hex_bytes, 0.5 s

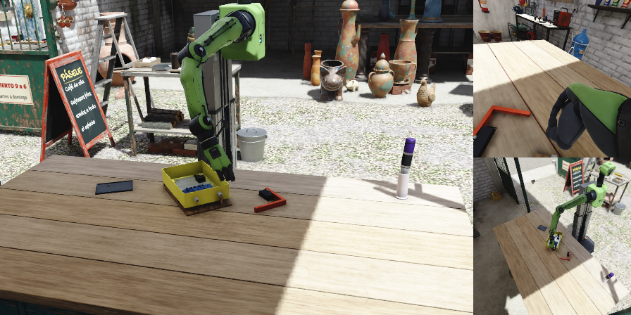R -40 704 1581, 30 93 22, 28 13 -95, 0, tips 18 41 106, 20 53 107, 6 45 66, -10 42 59. Base. Camera 1590, -1 37 93, 100 3 0

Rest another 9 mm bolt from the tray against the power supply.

7B39687F84FA758B18FEF800800800800800800800800800800800800800800800
